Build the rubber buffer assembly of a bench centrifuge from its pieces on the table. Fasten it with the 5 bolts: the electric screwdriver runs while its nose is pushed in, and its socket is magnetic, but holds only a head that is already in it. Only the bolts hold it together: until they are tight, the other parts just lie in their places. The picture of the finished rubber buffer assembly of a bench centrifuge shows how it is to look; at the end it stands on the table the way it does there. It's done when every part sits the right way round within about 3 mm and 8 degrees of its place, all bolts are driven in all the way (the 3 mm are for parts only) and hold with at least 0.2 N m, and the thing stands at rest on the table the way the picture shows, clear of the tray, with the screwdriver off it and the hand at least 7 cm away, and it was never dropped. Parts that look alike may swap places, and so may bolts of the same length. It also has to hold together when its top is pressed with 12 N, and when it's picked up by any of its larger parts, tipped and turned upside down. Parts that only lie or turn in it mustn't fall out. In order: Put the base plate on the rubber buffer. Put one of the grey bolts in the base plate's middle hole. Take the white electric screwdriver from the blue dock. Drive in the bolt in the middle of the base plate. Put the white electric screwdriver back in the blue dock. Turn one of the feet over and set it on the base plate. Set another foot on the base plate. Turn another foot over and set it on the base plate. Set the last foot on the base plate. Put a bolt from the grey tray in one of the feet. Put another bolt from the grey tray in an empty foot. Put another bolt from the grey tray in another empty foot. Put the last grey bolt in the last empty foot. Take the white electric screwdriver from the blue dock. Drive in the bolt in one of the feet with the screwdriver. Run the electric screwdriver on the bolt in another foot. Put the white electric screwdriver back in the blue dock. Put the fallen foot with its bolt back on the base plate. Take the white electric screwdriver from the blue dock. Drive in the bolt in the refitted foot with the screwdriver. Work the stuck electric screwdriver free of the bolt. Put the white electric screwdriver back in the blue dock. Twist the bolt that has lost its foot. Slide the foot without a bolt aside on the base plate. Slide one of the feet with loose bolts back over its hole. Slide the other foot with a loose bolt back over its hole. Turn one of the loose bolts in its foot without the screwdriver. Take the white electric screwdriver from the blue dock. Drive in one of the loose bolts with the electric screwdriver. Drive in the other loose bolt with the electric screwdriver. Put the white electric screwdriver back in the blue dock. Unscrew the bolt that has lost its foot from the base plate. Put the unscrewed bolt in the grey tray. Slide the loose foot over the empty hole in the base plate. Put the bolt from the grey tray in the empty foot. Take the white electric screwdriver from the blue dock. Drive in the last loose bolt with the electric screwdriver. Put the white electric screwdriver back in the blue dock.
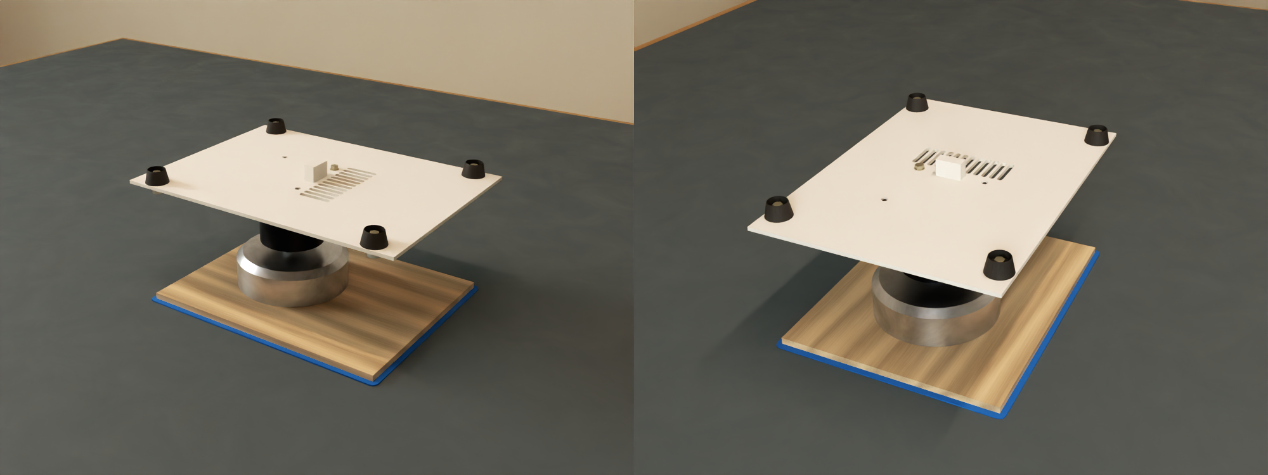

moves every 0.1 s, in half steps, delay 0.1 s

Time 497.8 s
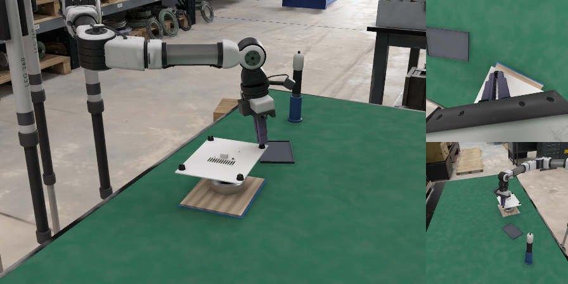C524 R528641566511599504531501405006e430580566

R502500501491500528500
R502502501491500528500
R503502500491500528500
R504504501491500528500
R506504499490500530500
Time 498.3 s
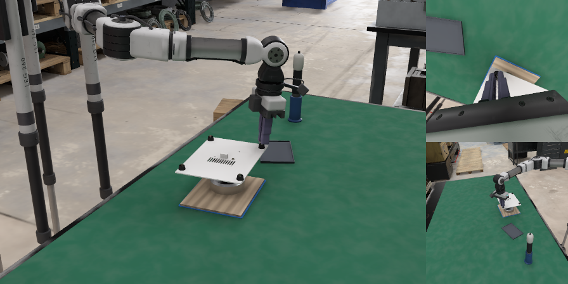C524 R528642566487599497531501405006e446576572

R504502501489500527500
R504500501489500524500
R503500502494500515500
hold
hold
